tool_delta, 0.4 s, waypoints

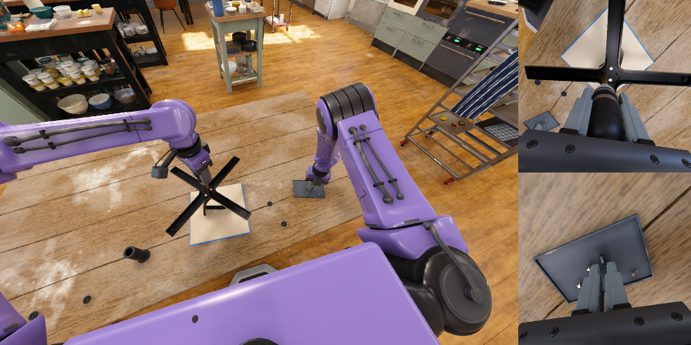R 253 723 404, -2 100 -6, 97 0 -25, 10. L -173 439 285, 0 100 1, -77 -1 64, 35. Base. Camera 751, 0 83 56, 100 0 0

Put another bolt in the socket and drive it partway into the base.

R500500500500500500501 L499501505500500500490 B500500500
